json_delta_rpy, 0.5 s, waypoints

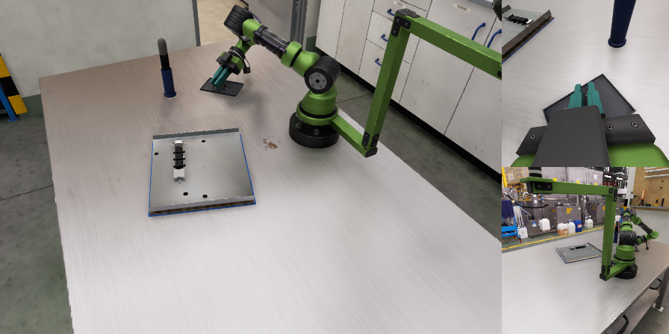R 188 -406 29, 79 30 -54, 35 -94 -1, 12. Camera 634 802 752, -33 -66 -67, -90 44 0

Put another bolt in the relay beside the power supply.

{"arm": {"position": {"x": 0.0, "y": 0.0, "z": -6.0}, "rotation": {"roll": 0.0, "pitch": 0.0, "yaw": 0.2}}}
